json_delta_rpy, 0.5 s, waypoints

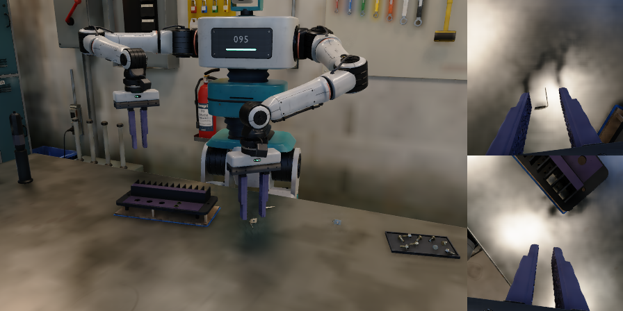R 369 -268 160, 0 0 -100, 64 -77 0, 19. L 521 129 43, 0 0 -100, 55 -84 0, 40. Base. Camera 1460 332 495, -92 -25 -29, -26 97 0

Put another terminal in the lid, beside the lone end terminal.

{"right": {"position": {"x": 0.1, "y": 0.3, "z": 0.1}}, "left": {"position": {"x": 0.9, "y": -1.3, "z": -32.2}, "grip": 0.10}, "base": {"forward": 0.0, "left": -0.1, "turn_left": 0.0}}
